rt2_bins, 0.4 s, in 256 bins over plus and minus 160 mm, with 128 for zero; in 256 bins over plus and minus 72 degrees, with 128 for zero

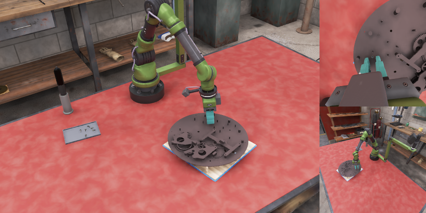R 383 92 55, 3 8 -100, 85 -52 -2, 20. Camera 1238 -579 917, -72 37 -59, 50 87 -6

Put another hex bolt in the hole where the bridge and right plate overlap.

0 128 128 130 128 128 128 208
